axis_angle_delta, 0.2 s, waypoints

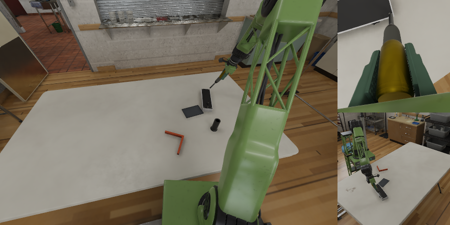R 913 -192 188, 24 17 -96, 97 -12 22, 34. Base. Head 2 48. Camera 19 197 747, 67 2 -74, 3 -100 0

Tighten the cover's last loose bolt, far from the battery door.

position: 0.0 0.0 0.1; rotation: 0.89 -0.46 -0.01 0.1; gripper: 2.5
base: 0.0 0.0 0.0
